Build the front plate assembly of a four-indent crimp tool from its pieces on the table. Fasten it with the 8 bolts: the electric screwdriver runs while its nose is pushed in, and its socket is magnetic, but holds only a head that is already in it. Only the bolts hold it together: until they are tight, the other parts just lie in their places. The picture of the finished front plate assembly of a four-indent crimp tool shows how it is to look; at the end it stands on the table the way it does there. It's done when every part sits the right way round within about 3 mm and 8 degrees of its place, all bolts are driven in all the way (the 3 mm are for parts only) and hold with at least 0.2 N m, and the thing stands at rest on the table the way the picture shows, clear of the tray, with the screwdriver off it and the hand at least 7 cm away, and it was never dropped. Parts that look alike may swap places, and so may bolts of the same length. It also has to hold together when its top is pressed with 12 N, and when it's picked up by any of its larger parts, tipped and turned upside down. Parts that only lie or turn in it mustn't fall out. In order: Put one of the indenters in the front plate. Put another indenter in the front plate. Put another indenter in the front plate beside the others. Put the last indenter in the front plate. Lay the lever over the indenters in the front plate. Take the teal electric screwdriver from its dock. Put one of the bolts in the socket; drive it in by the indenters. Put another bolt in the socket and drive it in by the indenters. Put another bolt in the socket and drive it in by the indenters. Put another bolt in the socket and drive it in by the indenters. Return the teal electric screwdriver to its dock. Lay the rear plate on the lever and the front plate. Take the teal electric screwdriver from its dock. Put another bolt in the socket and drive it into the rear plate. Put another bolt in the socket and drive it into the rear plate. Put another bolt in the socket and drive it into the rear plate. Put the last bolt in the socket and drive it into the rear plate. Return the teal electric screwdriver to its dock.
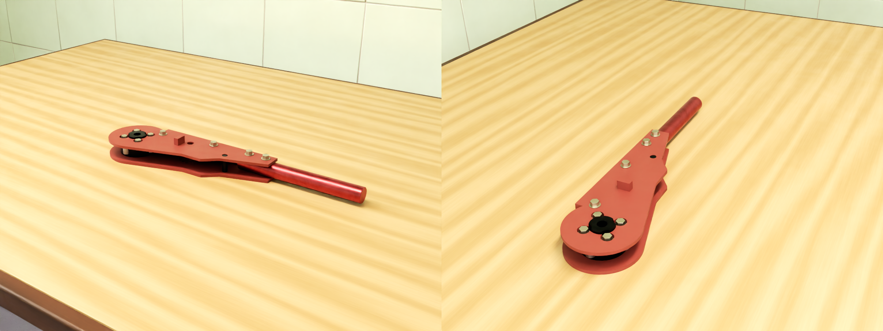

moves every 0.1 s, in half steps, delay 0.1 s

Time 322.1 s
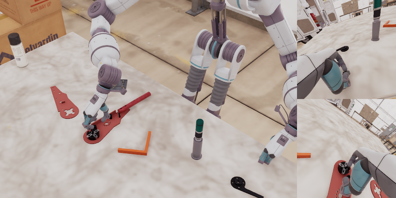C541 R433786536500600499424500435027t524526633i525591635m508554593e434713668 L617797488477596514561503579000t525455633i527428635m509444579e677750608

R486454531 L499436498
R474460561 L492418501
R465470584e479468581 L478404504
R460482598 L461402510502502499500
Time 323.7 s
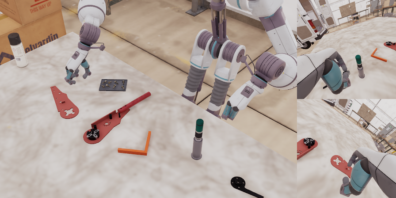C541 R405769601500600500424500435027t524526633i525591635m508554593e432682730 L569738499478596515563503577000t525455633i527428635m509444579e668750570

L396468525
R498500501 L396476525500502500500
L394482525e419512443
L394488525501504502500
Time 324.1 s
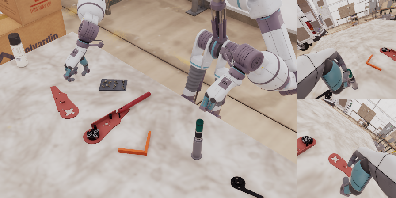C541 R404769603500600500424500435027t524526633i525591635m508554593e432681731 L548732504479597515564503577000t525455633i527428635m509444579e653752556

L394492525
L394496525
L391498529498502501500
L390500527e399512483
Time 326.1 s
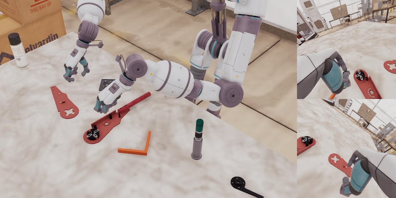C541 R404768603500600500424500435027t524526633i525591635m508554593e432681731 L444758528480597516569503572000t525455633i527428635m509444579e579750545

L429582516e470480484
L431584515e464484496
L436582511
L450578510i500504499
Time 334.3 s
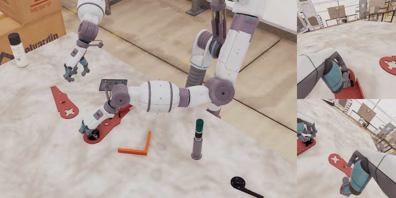C541 R404769603500600500424500435027t524526633i525591635m508554593e432681731 L425793533473593525572502570000t524455633i527428636m509444579e574750548

L498502501
L500504500
L500506500
Li501505498
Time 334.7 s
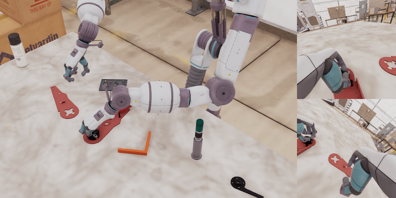C541 R404769603500600500424500435027t524526633i525591635m508554593e432681731 L425793533472593525572503570000t524455633i527429635m509444579e574750549

R500500500 L500506500
L499506498e500498494
L499508498
L499508498i500504498
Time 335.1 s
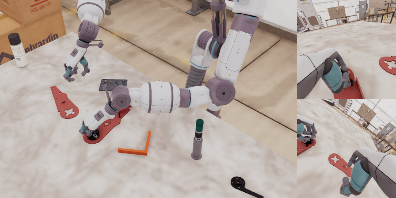C541 R404769603500600500424500435027t524526633i525591635m508554593e432681731 L425793533472593525572503570000t525455633i527429635m509444579e574750548

L499502498
hold
R500500500
hold
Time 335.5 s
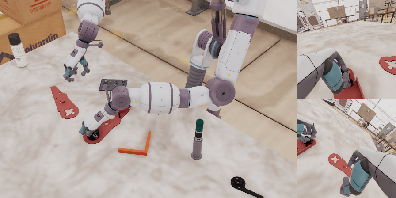C541 R404769603500600500424500435027t524526633i525591635m508554593e432681731 L425793533472593525572502570000t524455633i527429635m509444579e574750548

hold
hold
hold
L501502497
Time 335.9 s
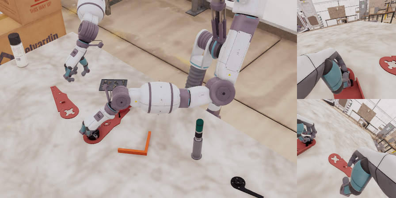C541 R404769603500600500424500435027t524526633i525591635m508554593e432681731 L425793533472593525572502570000t525455633i527429635m509444579e574750548

L501504497
hold
L499504498
L498504501
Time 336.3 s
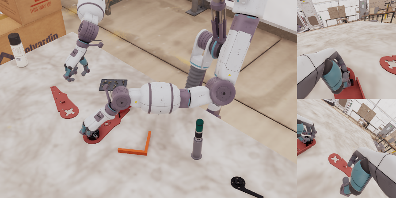C541 R404769603500600500424500435027t524526633i525591635m508554593e432681731 L425794532472593525572502570000t525455633i527429635m509444579e574750548

L496506501
hold
L500500500
L498500501
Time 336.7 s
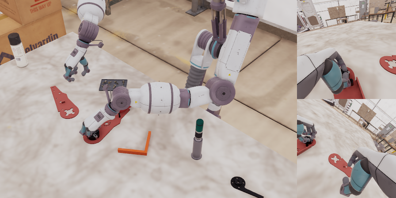C541 R404769603500600500424500435027t524526633i525591635m508554593e432681731 L425794533472593525572502570000t524455633i527429635m509444579e574750548

hold
hold
hold
hold
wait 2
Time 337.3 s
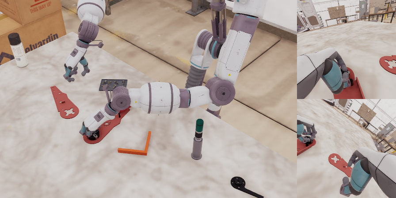C541 R404769603500600500424500435027t524526633i525591635m508554593e432681731 L425794533472593525572502570000t524455633i527429635m509444579e574750548

L498502501500498500500
L496504501
L494506502
hold
L499502498
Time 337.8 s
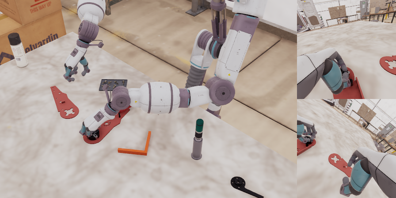C541 R404769603500600500424500435027t524526633i525591635m508554593e432681731 L425794533472593525571502570000t524455633i527429635m509444579e573750549

L498502501
hold
hold
hold
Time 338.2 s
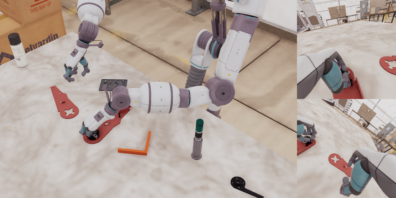C541 R404769603500600500424500435027t524526633i525591635m508554593e432681731 L425794533472593525571502570000t524455633i527429635m509444579e573750549

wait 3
Lt501496498i500502499
Lt500499500i500501500
L496502501t500501500i500499500
hold
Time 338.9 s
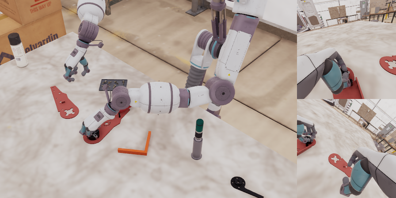C541 R404769603500600500424500435027t524526633i525591635m508554593e432681731 L424794533472593525571502570000t524455633i527429635m509444579e573750549

L498502501t500502500i500498500
hold
Lt500505500i499496500
Lt500508501i499494500m500501506
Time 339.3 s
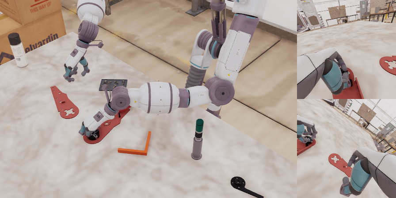C541 R404769603500600500424500435027t524526633i525591635m508554593e432681731 L424794533472593525571502570001t524457632i527426635m509444579e573750549

Lt500509501m500502509
Lm500502509
Lt501506502m500500507
Lm500499505
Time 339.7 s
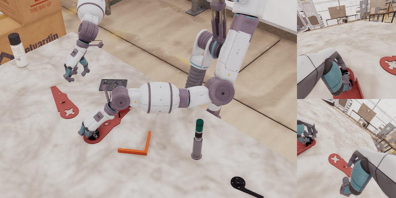C541 R404769603500600500424500435027t524526633i525591635m508554593e432681731 L424794533472593525571502570009t524463632i526421635m509446589e573750549

L499500503m500499504
L500494504
L501486504
L508478499t500502501
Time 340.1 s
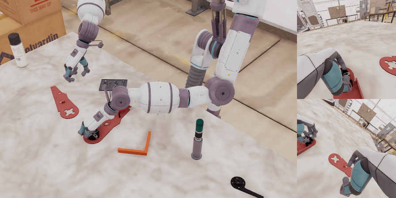C541 R404769603500600500424500435027t524526633i525591635m508554593e432681731 L424793533472593525571502570013t525466634i526421635m509445592e573750549

L514476492t500498500
L516482492t500496500
L512490493t500496499
hold
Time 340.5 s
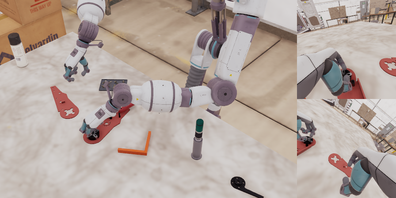C541 R404769603500600500424500435027t524526633i525591635m508554593e432681731 L427789532472593525571503570010t525464634i526421635m509445592e575750547

hold
hold
hold
hold
hold
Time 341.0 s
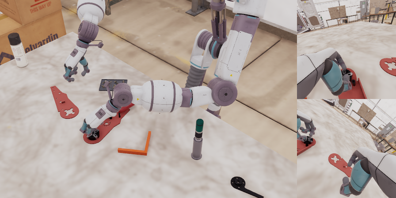C541 R404769603500600500424500435027t524526633i525591635m508554593e432681731 L427789532472593525571502570009t525463633i526421635m509445592e576750547

hold
L500500500
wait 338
L500490500
L502478499t500501500i500499500
L510460503497502499500
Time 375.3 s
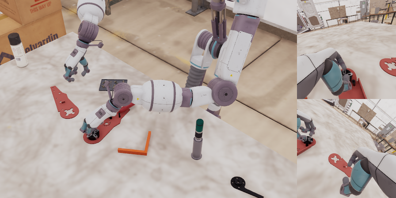C541 R404769603500600500424500435027t524526633i525591635m508554593e432681731 L427788532472593525571502570009t525463633i526421635m509445593e576750547

L523450510497504499500i500498500
L549454526497508499500t500501500
L575474540499512498500e568508481
L591486549499516496500t500503500i500498500
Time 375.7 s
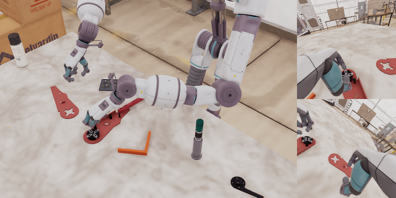C541 R404769603500600500424500435027t524526633i525591635m508554593e432681731 L436779537474593524574503567011t524464633i526419635m509445593e584751544

L595484547499518496500t500501500i499500500
L596486549499518496500t500503500i500497500
L596488551499518496500t500501500i500499500
L599488548499520496500t500503500i500497500e588494477
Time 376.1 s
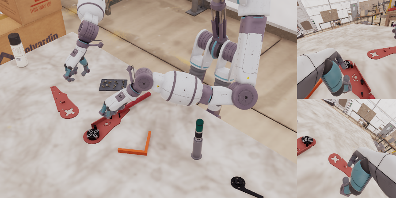C541 R404769603500600500424500435027t524526633i525591635m508554593e432681731 L456776547478594525582504558015t524466633i526417635m509445593e602753542

L600490543497520497500t500501500i500499500
L602490532497522497500t500503500i500498500
L600490522496524495500
L600490511496524495500
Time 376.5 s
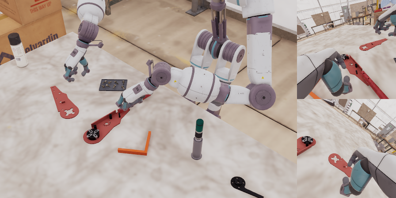C541 R404769603500600500424500435027t524526633i525591635m508554593e432681731 L477773554483596524589505545018t524469633i526415635m509445593e620749537

L603494506497526497500e598450454
L606496498497526497500
L606494492497526497500
L606496486497528497500
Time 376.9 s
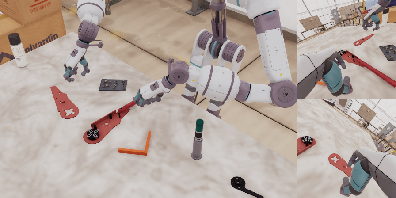C541 R404769603500600500424500435027t524526633i525591635m508554593e432681731 L498772554489597522596505529019t524469633i526415635m509445593e641738528

L606496475497528497500
L605500467495528498500
L601504462495530498500
L597506457495530498500
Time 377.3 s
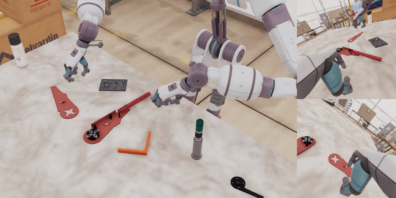C541 R404769603500600500424500435027t524526633i525591635m508554593e432681731 L517771549493598520599505512019t524469633i526415635m509445593e656725522

L596504453496528500500
L597504450496528500500
L595504447496528500500
L591504442496528500500
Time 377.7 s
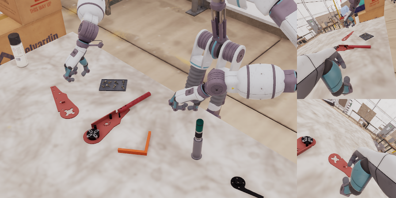C541 R404769603500600500424500435027t524526633i525591635m508554593e432681731 L539772539497599516599504488019t524469633i526415635m509445593e676695514

L589506436496528500500
L583506432496528501500
L579508425494526502500
L573510421494526502500
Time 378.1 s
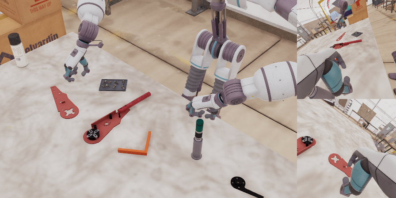C541 R404769603500600500424500435027t524526633i525591635m508554593e432681731 L556773526499599512595505469019t524469633i526415635m509445593e684676513

L569512416496526501500
L561512413496524501500
L557514408496524501500
L547514403494522502500
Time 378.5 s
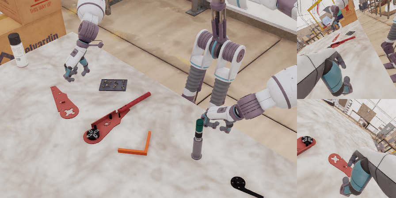C541 R404769603500600500424500435027t524526633i525591635m508554593e432681731 L568775511498600509589505455019t524469633i526415635m509445593e686670513

L538516398496520501500
L529518397496518500500
L525520396496518500500
L522518395496518500500
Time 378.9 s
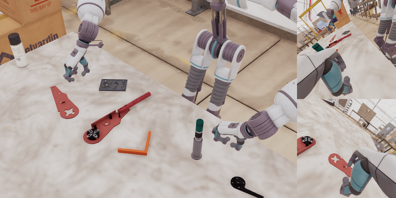C541 R404769603500600500424500435027t524526633i525591635m508554593e432681731 L576779488497600506581506441019t524469633i526415635m509445593e683676512

L522518393496516501500e464550490
L522520393496516500500
L520520394496516500500
L517532414496512500500
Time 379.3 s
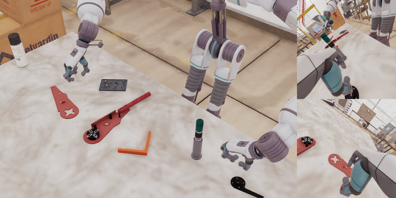C541 R404769603500600500424500435027t524526633i525591635m508554593e432681731 L581783466496600505573506432019t524469633i526415635m509445593e675687510

L510542441496508500500
L506544470497506497500
L501538491
L499522498497500497500
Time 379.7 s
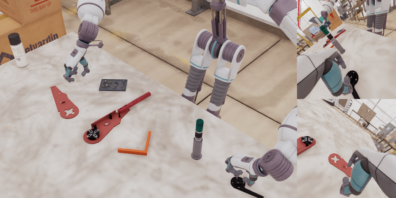C541 R404769603500600500424500435027t524526633i525591635m508554593e432681731 L582790458496600504570506429019t524469633i526415635m509445593e668695509

L500510500
hold
hold
hold
hold
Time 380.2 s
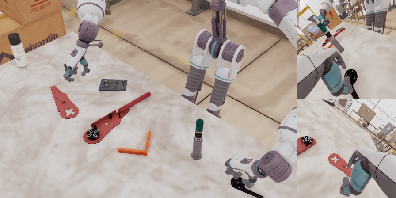C541 R404769603500600500424500435027t524526633i525591635m508554593e432681731 L582792458497600503570505429019t524469633i526415635m509445593e668695509

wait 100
L500506500
L500514500
L500522500
L500524500502500499500
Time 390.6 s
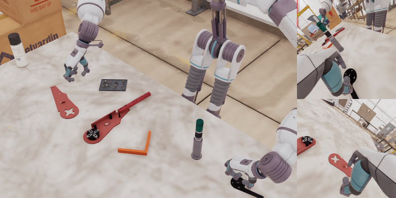C541 R404769603500600500424500435027t524526633i525591635m508554593e432681731 L582794458497600503570504429019t524469633i526415635m509445593e667697510

L498522501
L500518500
L500510500
hold
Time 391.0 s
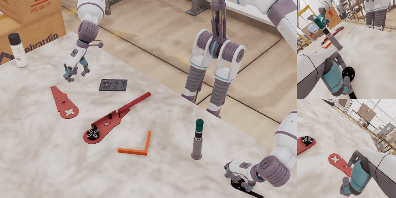C541 R404769603500600500424500435027t524526633i525591635m508554593e432681731 L582798458497600504570505429019t524469633i526415635m509445593e666699510

hold
L500500500
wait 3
L500502500
L500504500
L500506500
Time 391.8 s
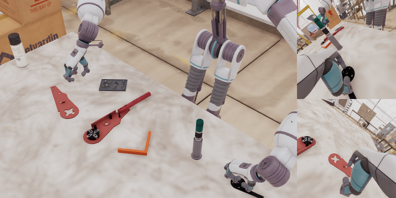C541 R404769603500600500424500435027t524526633i525591635m508554593e432681731 L582798458497600504570505429019t524469633i526415635m509445593e665700510

L500506500
L500500500
Li499500500
hold
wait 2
